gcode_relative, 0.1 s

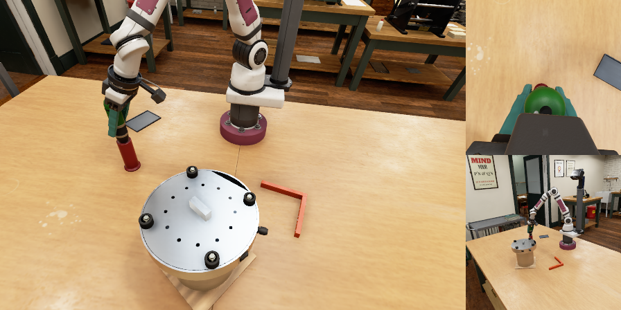R 242 -323 149, -2 -39 -92, -100 5 0, 37. Camera 715 33 552, -72 -6 -69, -13 99 5

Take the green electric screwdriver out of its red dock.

G91 G1 X0.4 Y-0.2 Z0.1 A0.0 B0.0 C0.0 S24.9
